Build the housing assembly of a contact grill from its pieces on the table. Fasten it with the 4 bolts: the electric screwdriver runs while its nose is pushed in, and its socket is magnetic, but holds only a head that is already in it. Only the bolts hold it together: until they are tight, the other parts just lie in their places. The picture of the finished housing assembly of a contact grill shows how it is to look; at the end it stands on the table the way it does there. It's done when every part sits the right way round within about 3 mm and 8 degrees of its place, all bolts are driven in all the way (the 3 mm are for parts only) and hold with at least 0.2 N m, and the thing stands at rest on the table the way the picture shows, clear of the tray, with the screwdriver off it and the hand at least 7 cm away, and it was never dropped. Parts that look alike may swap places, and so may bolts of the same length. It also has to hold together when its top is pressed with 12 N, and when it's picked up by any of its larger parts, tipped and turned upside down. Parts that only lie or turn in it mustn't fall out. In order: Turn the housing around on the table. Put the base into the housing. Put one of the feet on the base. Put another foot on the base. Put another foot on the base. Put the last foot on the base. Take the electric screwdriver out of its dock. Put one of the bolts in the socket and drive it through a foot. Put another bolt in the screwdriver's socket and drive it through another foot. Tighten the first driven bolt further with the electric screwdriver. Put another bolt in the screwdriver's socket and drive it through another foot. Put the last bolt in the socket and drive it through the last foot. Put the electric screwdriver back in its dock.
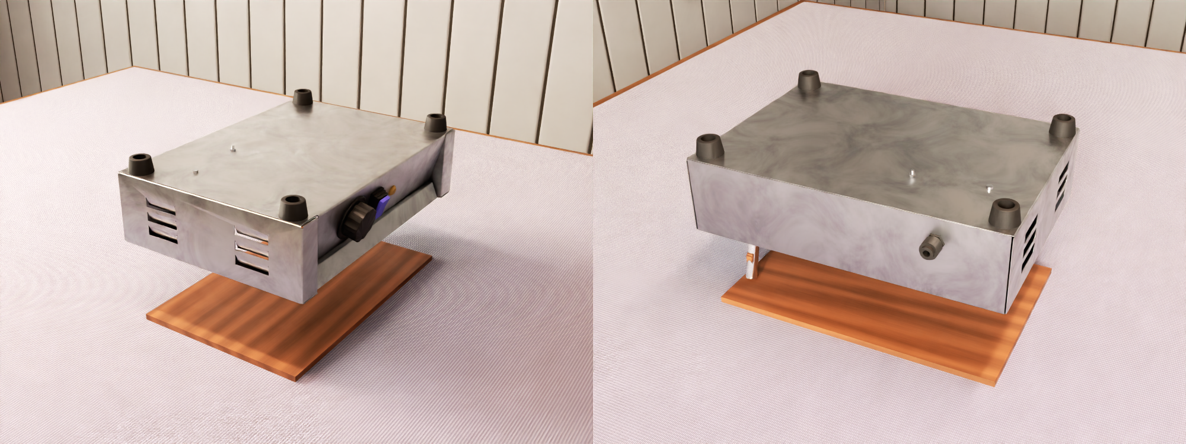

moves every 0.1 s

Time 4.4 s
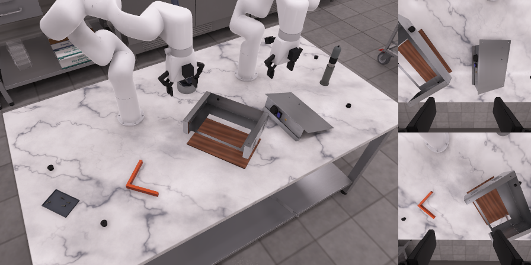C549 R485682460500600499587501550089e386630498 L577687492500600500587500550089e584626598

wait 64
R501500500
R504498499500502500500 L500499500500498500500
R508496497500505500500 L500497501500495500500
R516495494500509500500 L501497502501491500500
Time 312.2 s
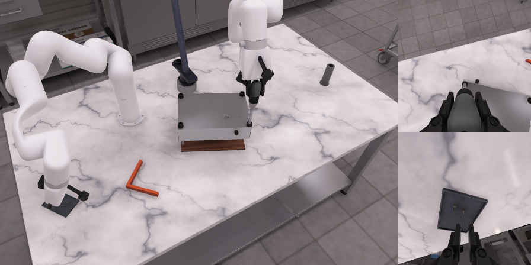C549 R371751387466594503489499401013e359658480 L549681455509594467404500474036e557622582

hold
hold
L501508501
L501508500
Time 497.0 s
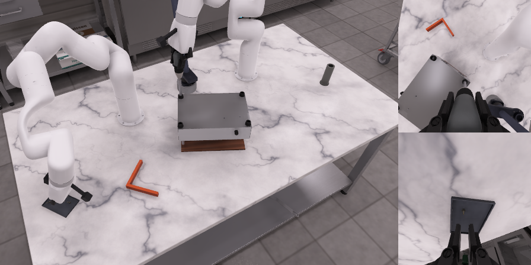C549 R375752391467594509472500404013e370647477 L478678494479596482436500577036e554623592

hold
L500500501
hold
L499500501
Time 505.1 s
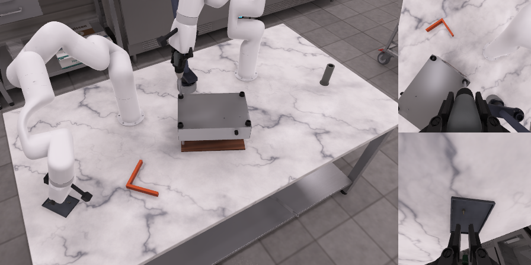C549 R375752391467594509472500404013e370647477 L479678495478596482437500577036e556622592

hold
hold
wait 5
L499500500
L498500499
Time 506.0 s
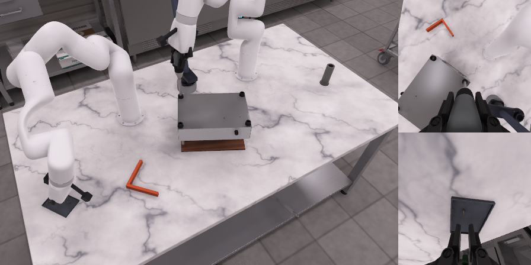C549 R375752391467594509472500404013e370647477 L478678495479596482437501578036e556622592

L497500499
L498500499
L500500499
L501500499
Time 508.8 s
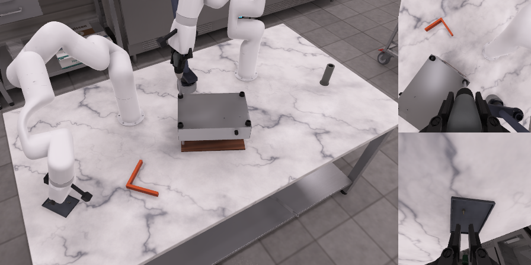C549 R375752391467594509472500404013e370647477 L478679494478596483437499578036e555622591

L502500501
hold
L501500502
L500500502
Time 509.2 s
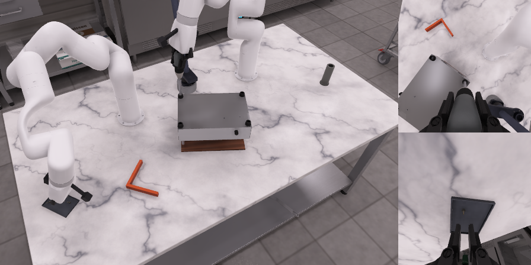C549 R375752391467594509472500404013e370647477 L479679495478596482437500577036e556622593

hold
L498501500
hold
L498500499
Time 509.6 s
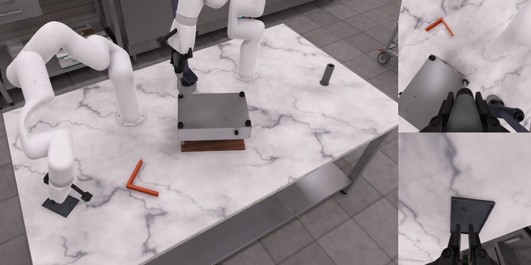C549 R375752391467594509472500404013e370647477 L478679495478596482437500578036e556622592

L499499499
hold
L500499498
L501499498
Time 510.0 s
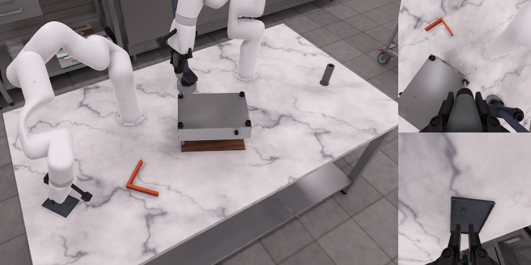C549 R375752391467594509472500404013e370647477 L478679495479596482437500578036e555622591

L502499499
hold
L501500501
L500500501
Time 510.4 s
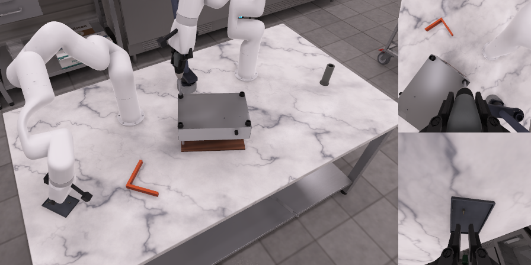C549 R375752391467594509472500404013e370647477 L479679495478596482437500578036e556622592

L499500501
hold
L499500499
L500500499
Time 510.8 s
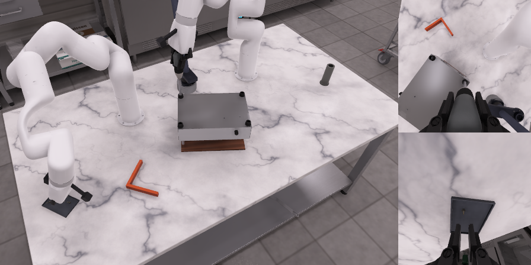C549 R375752391467594509472500404013e370647477 L478679495479596482437500578036e555622592

hold
hold
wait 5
L500502500
L501504500
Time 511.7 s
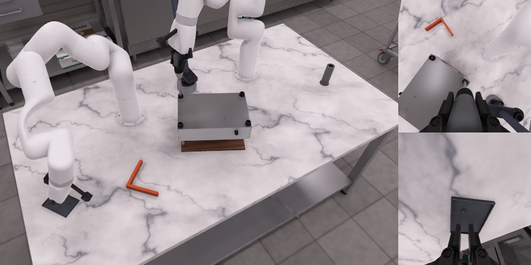C549 R375752391467594509472500404013e370647477 L478679495478596482437500578036e555622592

L501506500
L501507500
hold
hold
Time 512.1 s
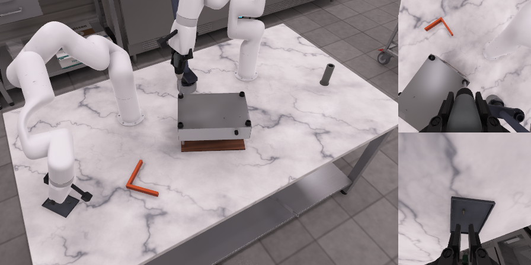C549 R375752391467594509472500404013e370647477 L478680495478596482437500578036e556622592

hold
hold
hold
L501506500
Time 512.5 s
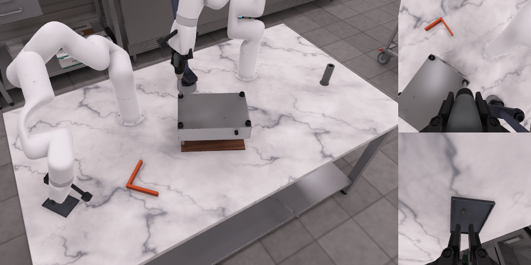C549 R375752391467594509472500404013e370647477 L478680495478596482437500578036e556622592

hold
hold
L500505499
hold
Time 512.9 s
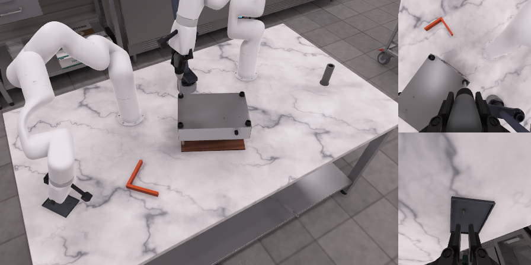C549 R375752391467594509472500404013e370647477 L479680495478596482437500578036e556622592

hold
L501505499
hold
L502505499
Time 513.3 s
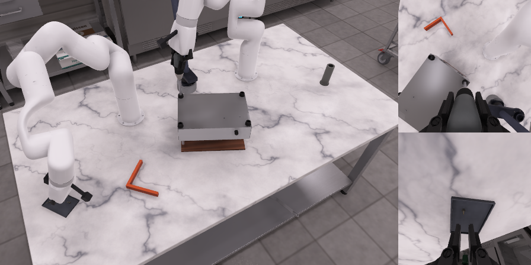C549 R375752391467594509472500404013e370647477 L479680495478596483437500578036e556622592

L502505500
hold
L500505501
hold
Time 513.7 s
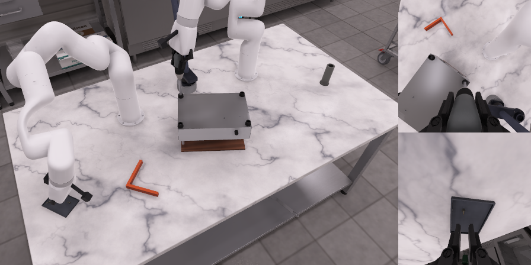C549 R375752391467594509472500404013e370647477 L479680495478596482437500577036e556622593

L499505500
hold
L500505499
L501505499
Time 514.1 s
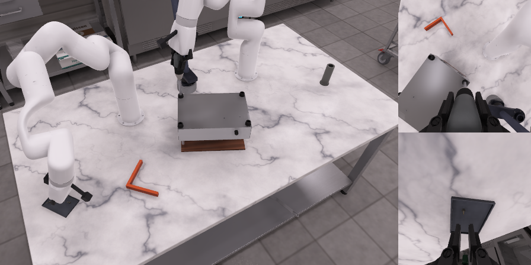C549 R375752391467594509472500404013e370647477 L478681495478596482437500578036e556622592

hold
hold
hold
hold
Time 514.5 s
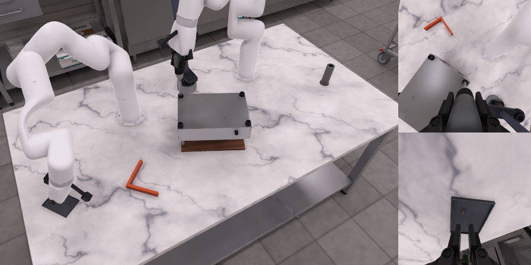C549 R375752391467594509472500404013e370647477 L479681495478596483437500578036e556622592

hold
hold
hold
L501505501
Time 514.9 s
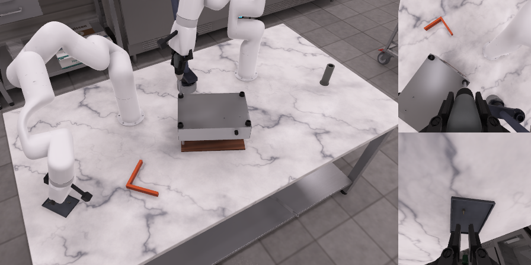C549 R375752391467594509472500404013e370647477 L479681495478596482437500578036e556622592

hold
hold
L500505500
L500506500
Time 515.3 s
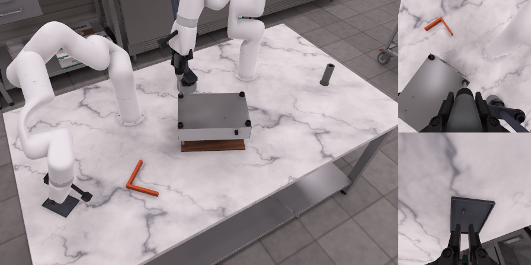C549 R375752391467594509472500404013e370647477 L479681495478596482437500577036e556622593

hold
hold
hold
L501506500
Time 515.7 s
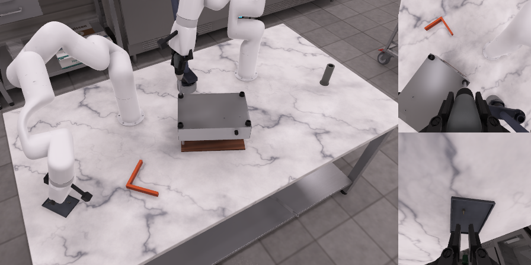C549 R375752391467594509472500404013e370647477 L479681495478596482436500577036e556622593

hold
hold
L500506500
hold
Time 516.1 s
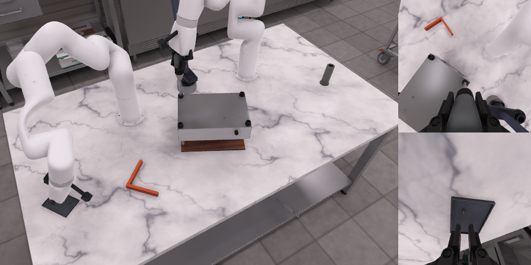C549 R375752391467594509472500404013e370647477 L479681495478596482437500577036e556622593

hold
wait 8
L501507500
hold
hold
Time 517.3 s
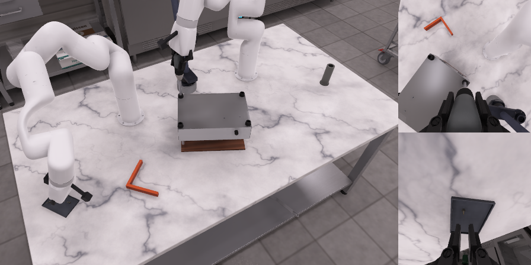C549 R375752391467594509472500404013e370647477 L479681495478596482437500577036e556622593

hold
L500506500
hold
hold
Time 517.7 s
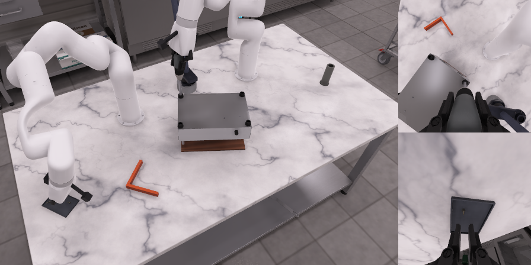C549 R375752391467594509472500404013e370647477 L478681495478596482437500577036e556622592

hold
hold
hold
hold
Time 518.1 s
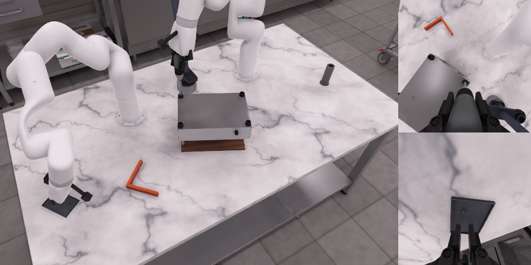C549 R375752391467594509472500404013e370647477 L478681495478596482437500577036e556622592

hold
hold
hold
hold
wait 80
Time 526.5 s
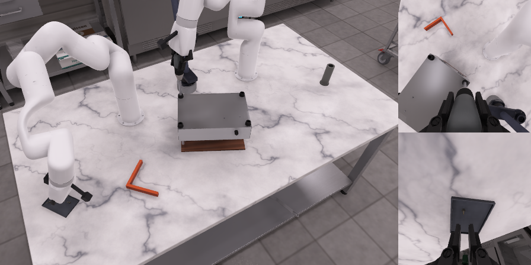C549 R375752391467594509472500404013e370647477 L478681495478596482437500578036e556622593

hold
hold
hold
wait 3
L500504500
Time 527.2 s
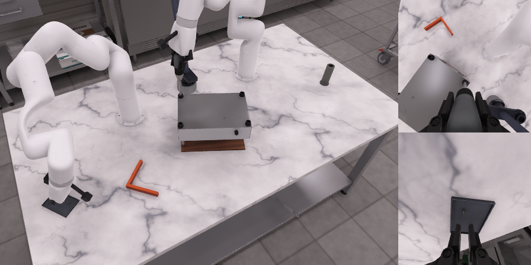C549 R375752391467594509472500404013e370647477 L478681495478596482437500578036e556622593

L500502500
L500502500
L500502500
hold
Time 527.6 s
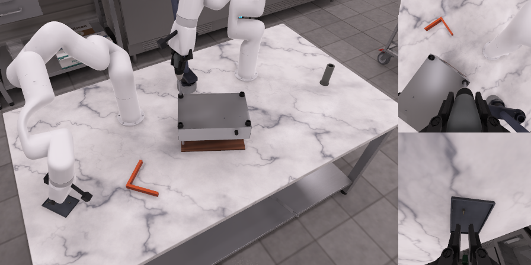C549 R375752391467594509472500404013e370647477 L478681495478596482437500578036e556622592

hold
hold
hold
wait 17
L500504500
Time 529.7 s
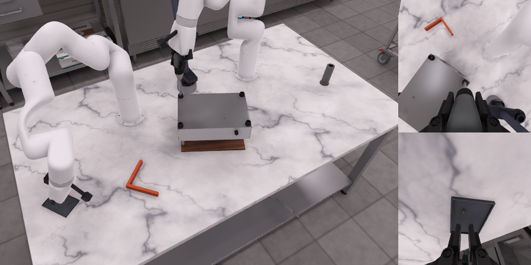C549 R375752391467594509472500404013e370647477 L478681495478596482437500578036e556622592

L501508501
L501511502
L502512502
L501513502
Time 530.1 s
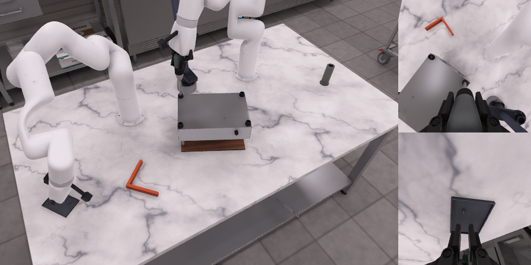C549 R375752391467594509472500404013e370647477 L479681495478596481436501577036e556622593

L502514502
hold
hold
hold
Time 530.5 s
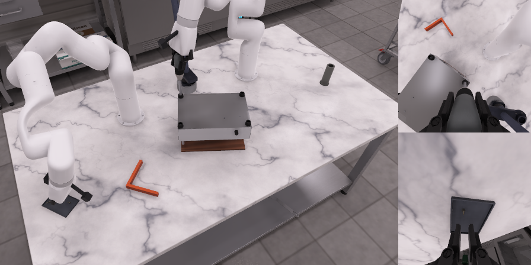C549 R375751391467594509472500404013e370647477 L479681496478596481437501577036e556623594

hold
hold
hold
hold
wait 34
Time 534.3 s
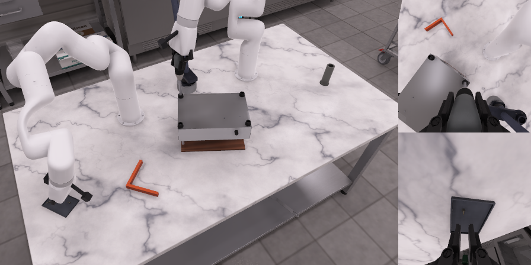C549 R375752391467594509472500404013e370647477 L479681496478596481437501577036e556623594

hold
hold
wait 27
L500513501
L500511500
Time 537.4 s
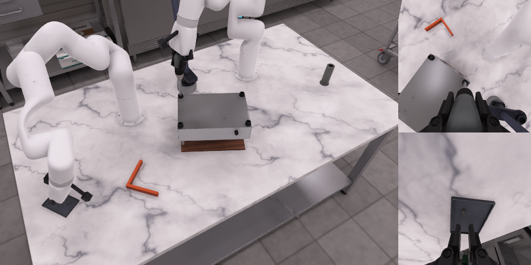C549 R375751391467594509472500404013e370647477 L479681496478596481437501577036e556622594

L499509500
L500507500
L500505500
L500504500
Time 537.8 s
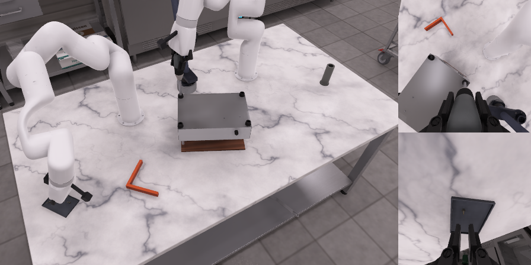C549 R375752391467594509472500404013e370647477 L478681495478596481437501577036e556622593

L500503501
L500503501
L500502501
L500502501
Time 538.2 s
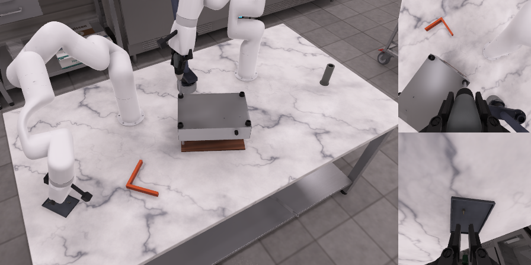C549 R375752391467594509472500404013e370647477 L478681495478596481437501577036e556622593

L500501501
L500499501
L500497501
L500495501
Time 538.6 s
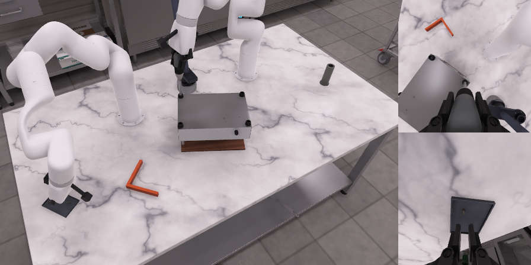C549 R375752391467594509472500404013e370647477 L478680495478596481437501577036e556622593

L500492500
L500489500
L500492500
hold
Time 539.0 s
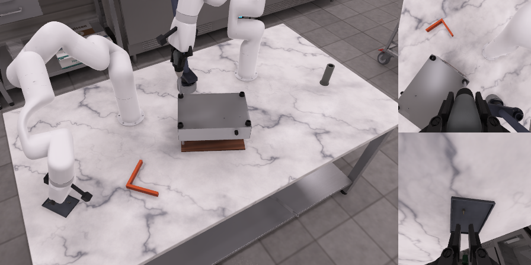C549 R375752391467594509472500404013e370647477 L478678496478596482437501578036e556622593

L500498499
hold
hold
hold
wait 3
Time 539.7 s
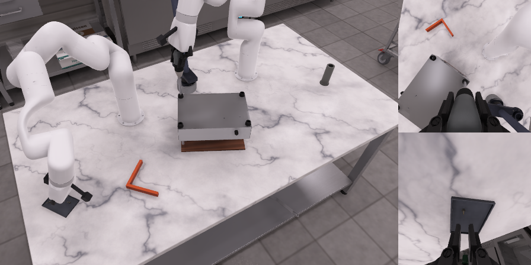C549 R375752391467594509472500404013e370647477 L478677495478596482437501578036e556622593

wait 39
L500498500
R502498502500502501500 L500493500
R505495505501505502500 L499488500
R511490508501509503500 L499486500
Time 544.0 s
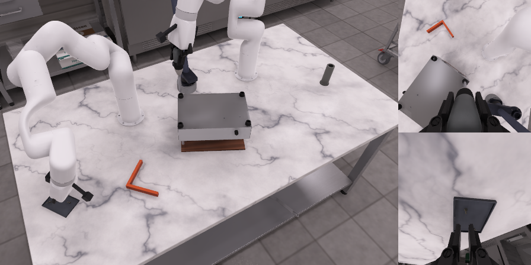C549 R376750392466593512467500406013e371646477 L478674495478596482437501578036e556622593

R514486511502513504500 L500488500500499500500
R517482513502515504500 L502491498500497500500
R519480516503517505540 L505493497500495500500
R520480517504517505540 L508492495500492500500
